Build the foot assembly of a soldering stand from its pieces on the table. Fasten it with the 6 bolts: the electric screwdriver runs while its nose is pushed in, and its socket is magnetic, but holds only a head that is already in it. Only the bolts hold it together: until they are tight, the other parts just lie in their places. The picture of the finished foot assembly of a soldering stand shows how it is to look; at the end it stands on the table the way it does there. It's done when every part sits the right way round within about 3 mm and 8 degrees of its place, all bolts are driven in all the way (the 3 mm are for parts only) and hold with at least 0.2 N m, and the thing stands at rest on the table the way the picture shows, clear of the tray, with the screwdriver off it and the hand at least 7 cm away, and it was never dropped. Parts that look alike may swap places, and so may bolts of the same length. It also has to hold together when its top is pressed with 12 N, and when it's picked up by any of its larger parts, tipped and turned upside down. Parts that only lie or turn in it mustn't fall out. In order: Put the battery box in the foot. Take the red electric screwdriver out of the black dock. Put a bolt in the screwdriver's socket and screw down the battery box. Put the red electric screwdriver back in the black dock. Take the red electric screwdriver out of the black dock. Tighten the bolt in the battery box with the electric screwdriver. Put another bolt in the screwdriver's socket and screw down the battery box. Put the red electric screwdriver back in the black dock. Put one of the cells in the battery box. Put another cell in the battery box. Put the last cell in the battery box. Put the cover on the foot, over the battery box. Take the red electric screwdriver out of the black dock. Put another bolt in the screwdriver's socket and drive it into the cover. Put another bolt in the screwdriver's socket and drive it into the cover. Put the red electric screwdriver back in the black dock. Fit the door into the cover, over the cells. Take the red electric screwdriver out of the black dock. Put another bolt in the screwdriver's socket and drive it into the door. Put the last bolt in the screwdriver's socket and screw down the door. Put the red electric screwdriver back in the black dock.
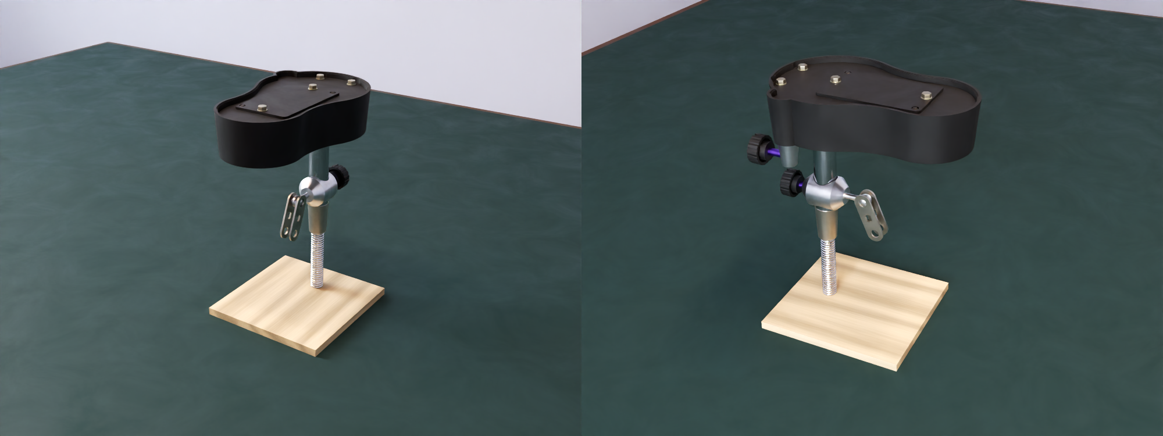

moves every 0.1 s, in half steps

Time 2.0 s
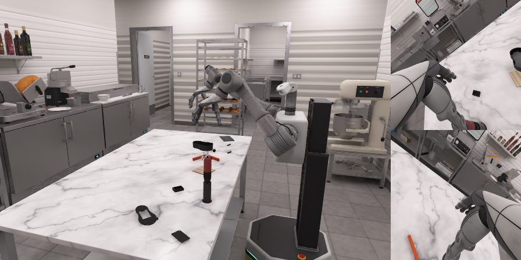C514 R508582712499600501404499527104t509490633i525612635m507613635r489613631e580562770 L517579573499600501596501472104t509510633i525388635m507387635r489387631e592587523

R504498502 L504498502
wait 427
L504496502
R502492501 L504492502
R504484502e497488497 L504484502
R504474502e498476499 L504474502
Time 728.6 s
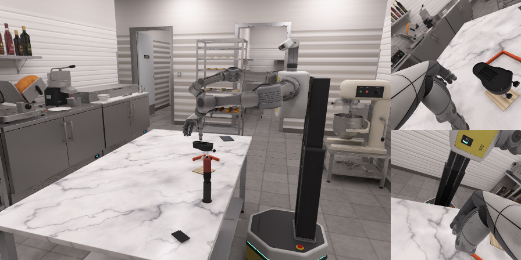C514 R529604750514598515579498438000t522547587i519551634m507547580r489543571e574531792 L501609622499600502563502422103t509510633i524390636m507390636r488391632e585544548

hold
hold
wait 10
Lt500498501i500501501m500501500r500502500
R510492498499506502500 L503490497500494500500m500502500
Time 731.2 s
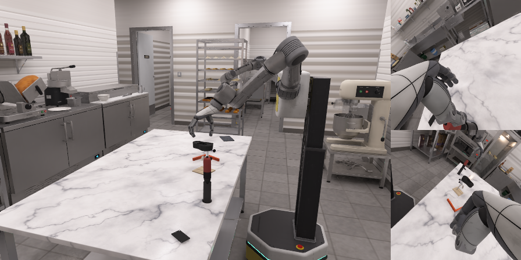C514 R560592781503600500467501406000t522547587i519551634m507547580r489543571e635510836 L511594576498600500598502519069t512491634i525407635m506405635r489405631e606497553

R529508596500568509500 L522520407500440500500t500500501i500501500m500501500
R521514599501568507500 L521528415498444499500t499504500i500498500
R515520599500566504500 L518536425498448499500
R506524599501566503500e561504501 L516538441498454499500i500498500
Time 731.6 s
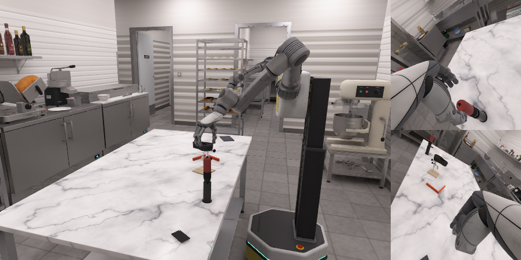C514 R564595802499600499426498433000t522547587i519551634m507547580r489543571e658511839 L515600559498600500583502555069t512492634i525407635m506406635r489405631e607498552

R497528595502568501500 L513538457498462499500
R488530585502566501500 L510528474498474499500
R483532576502562501500 L507518485500484500500
R481532562502552501500 L505508494
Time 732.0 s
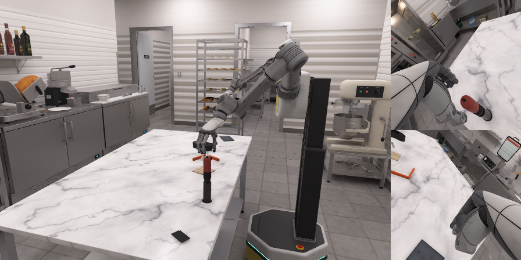C514 R562602819499600499404499473000t522547587i519551634m507547580r489543571e664513840 L516606553498600499573502569070t512492634i525406635m506406635r489405631e605503550

R478530549504542502500
R481522533504530502500
R487512520504520502500
R494504508
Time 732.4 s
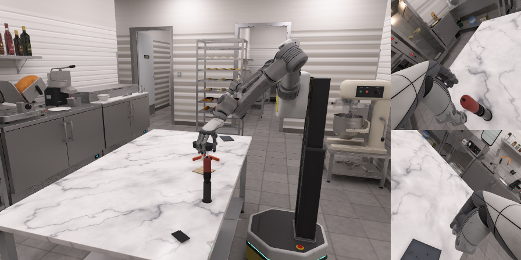C514 R558606825499600500400499493000t522547587i519551634m507547580r489543571e661516841 L516606553498600499573502568070t512492634i525406635m506406635r489405631e605503550

R499502502
R500500500499500502500
hold
hold
R502498501
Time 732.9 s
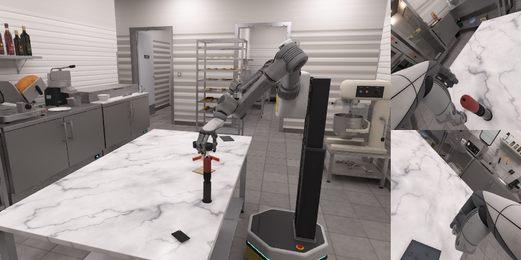C514 R558606825498600500400498493000t522547587i519551634m507547580r489543571e661517841 L517606553498600499573502568070t512492634i525406635m506406635r489405631e605503550

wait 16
L502500501
L502512501501498498500
L503528499
L503552499502500496500
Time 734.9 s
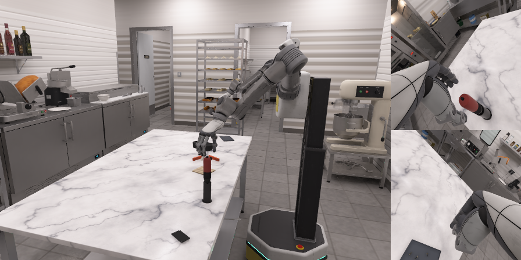C514 R558606825498600500400498493000t522547587i519551634m507547580r489543571e661517841 L516609553499600499572501569070t512492634i525406635m506406635r489405631e604506549

L504572500502500496500t500499500i500502500m500501500r500502500
L504578500503500497500t500497500
L504572500t501488500i500506500m500503500r500506500
L504560500t502474497i499514499m500508499
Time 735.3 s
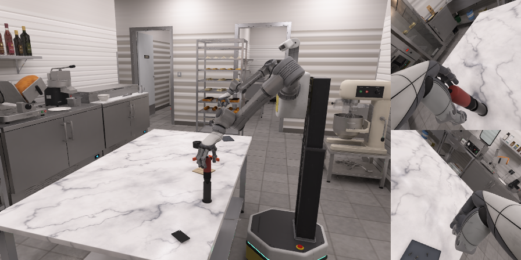C514 R558606825498600500400498493000t522547587i519551634m507547580r489543571e661517841 L517624553502600501572498569064t512488634i525409635m506407635r489408631e601520545

L504548500t502467494i499519498m500512499r500506500
L503532499t502469491i499521496m500515498
L502518501t497516502i501494501m500500501
L502514501t496521502i501492501
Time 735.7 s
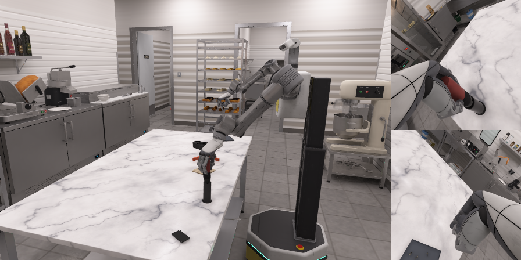C514 R558606825498600500400498493000t522547587i519551634m507547580r489543571e661517841 L517631553501600501572498569033t516469632i525420635m506420634r489414631e600526544

Lt496523502i500491501m500493501
Lt499507500i500497500m500498500
Lt500498500i500501500
Lt501495500
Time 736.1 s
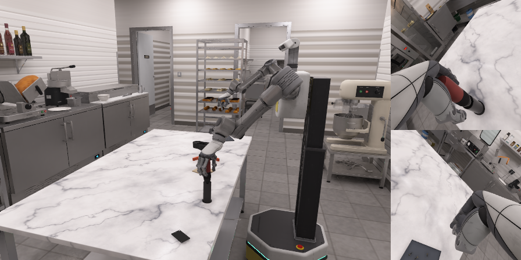C514 R558606824499600500400499493000t522547587i519551634m507547580r489543571e661517841 L517633553502600501572498569057t512487634i525413635m506414635r489414631e600527543

Lm500502500r500502500
Lt500498500m500501500
Lt501491499i499505499m500503499
Lt501480497i499511499m500505499
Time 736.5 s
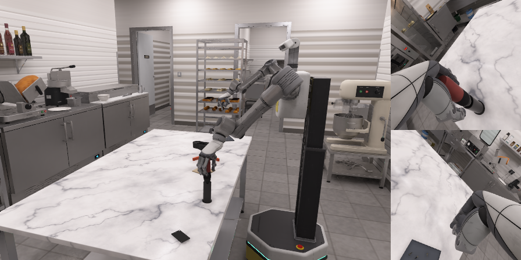C514 R558606825498600500400498493000t522547587i519551634m507547580r489543571e661517841 L517633553502600501572498569050t513482634i525416635m506416635r489415631e600527543

Lt502475495i499515498m500508499r500502500
Lt502476494i499515498m500509499
Lt498509502i501498501m500499501
Lt499499501i500503500m500500501r500504500
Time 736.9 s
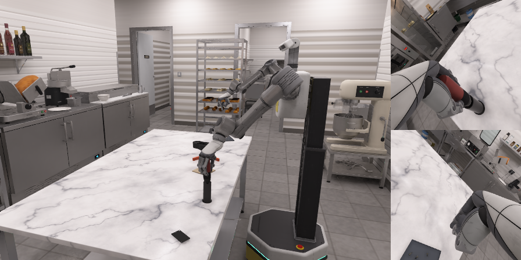C514 R558606825498600500400498493000t522547587i519551634m507547580r489543571e661517841 L517633553501600501572498569032t515470633i525422635m506422635r489417631e600527543

Lt501480494i499513497m500505499r500507500
Lt504462484i498523493m500511496r500507500
Lt504461482i498525492m500512496
Lt504461482i497528491m500514496
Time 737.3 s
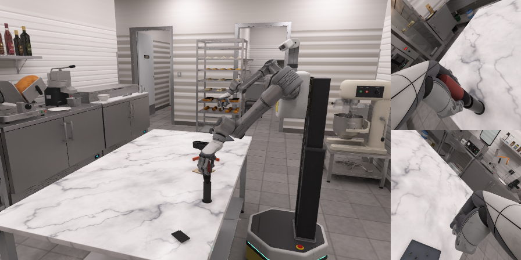C514 R558606825498600500400498493000t522547587i519551634m507547580r489543571e661517841 L517633553502600501572498569029t516468633i525422635m506423634r489425631e600527543

Lt504461482r500503500
Lt504461482
Lt504461482
Lt504461481
Lt504461481
Lt504461482
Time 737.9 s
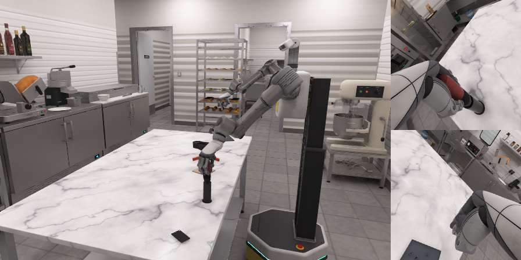C514 R558606825498600500400498493000t522547587i519551634m507547580r489543571e661517841 L517633553502600501572498569029t516468633i525422635m506423635r489428631e600527543

Lt504461482
Lt504461481
Lt504461481
Lt504461481
Lt504461481
Lt504461482
Lt504461482
Lt504461481i498529490
Lt504461481
Lt504461482
